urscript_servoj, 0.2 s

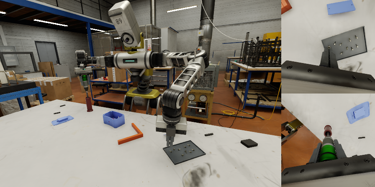R joints 89 92 -73 141 -77 100 169, 255 -315 223, 0 0 -100, 87 -49 0, 35. L joints 92 54 -117 72 -74 73 -152, 471 380 51, -15 -7 -99, -24 97 -4, 2. Torso joints 379. Base. Camera 934 491 406, -86 -44 -28, -44 90 -5
servoj([1.5519, 1.6071, -1.2762, 2.4656, -1.3525, 1.7400, 2.9549]) # right
rq_move(175) # right
servoj([1.6016, 0.9349, -2.0367, 1.2612, -1.2931, 1.2785, -2.6580]) # left
rq_move(251) # left
set_torso([0.379])
set_base([0.000, 0.000, 0.0000])

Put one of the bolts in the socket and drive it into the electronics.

servoj([1.6186, 1.5624, -1.1858, 2.4278, -1.2340, 1.8484, 2.9900]) # right
rq_move(198) # right
servoj([1.5495, 0.8524, -1.9978, 1.1765, -1.1186, 1.4173, -2.5081]) # left
rq_move(255) # left
